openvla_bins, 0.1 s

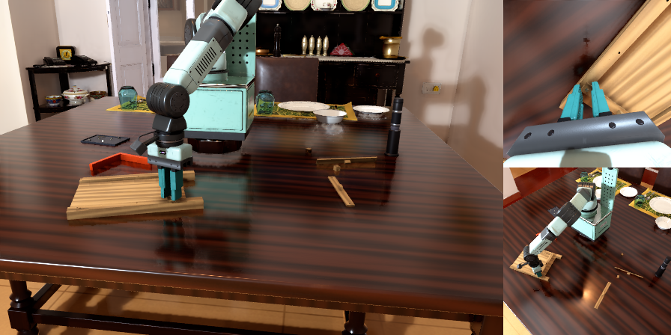R -192 61 1002, -3 95 32, -89 -17 42, 20. Camera 429, 1 -94 -33

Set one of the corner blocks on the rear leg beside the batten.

129 122 127 129 123 127 55
